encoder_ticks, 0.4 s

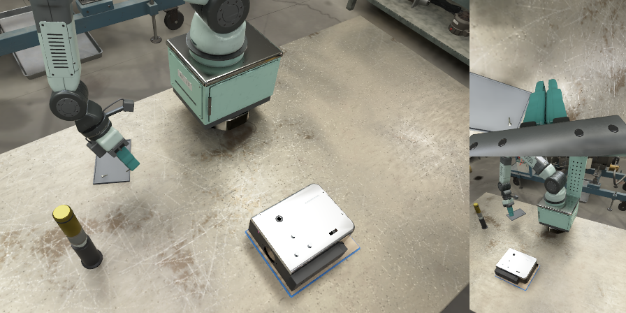R joints 95 50 12 120 24 32 -28, 112 -357 84, 34 32 -88, 91 11 39, 6. Camera 662 -489 829, -46 40 -80, 57 82 8
3130,2615,2189,3410,2316,2408,1731,6

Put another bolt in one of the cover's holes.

3118,2688,2274,3351,2403,2555,1824,0
